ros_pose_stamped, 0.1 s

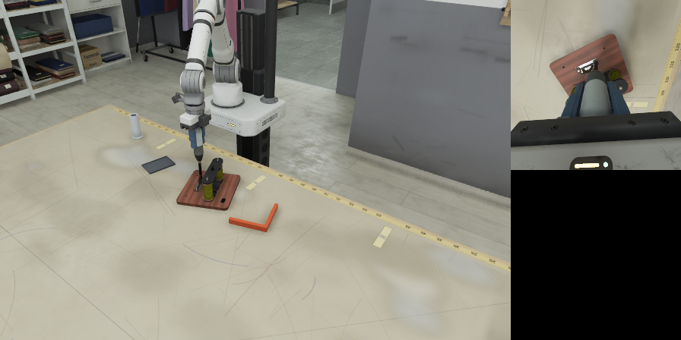R 535 261 183, 1 0 -100, -100 -9 -1, 34. Base. Camera 1359 1109 844, -67 -49 -55, -59 81 0
pose: {position: {x: 0.5352, y: 0.2607, z: 0.1830}, orientation: {x: -0.737, y: 0.676, z: -0.003, w: 0.002}}
gripper: {position: 0.0343}
base: {forward: 0.0000, left: 0.0000, turn_left: 0.000}

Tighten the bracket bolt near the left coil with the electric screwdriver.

pose: {position: {x: 0.5350, y: 0.2599, z: 0.1792}, orientation: {x: -0.733, y: 0.680, z: -0.007, w: -0.002}}
gripper: {position: 0.0000}
